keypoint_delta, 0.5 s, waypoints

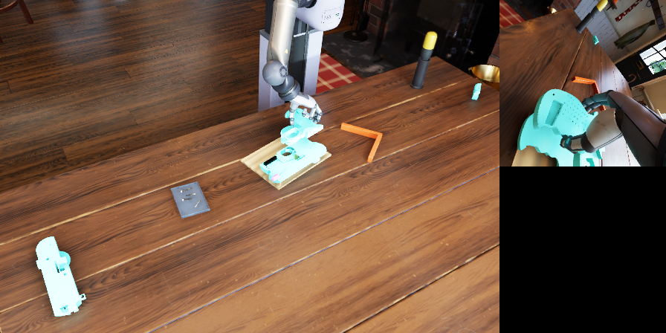R 169 804 1106, 0 100 -5, 99 0 15, 54, tips 14 7 105, 20 73 105, 6 74 105, -9 36 47. Base. Camera 884, 1 67 74, 100 -1 0

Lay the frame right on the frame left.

R489524485515500499486500495t500519498i499490500m499490499r500500500 B500500500
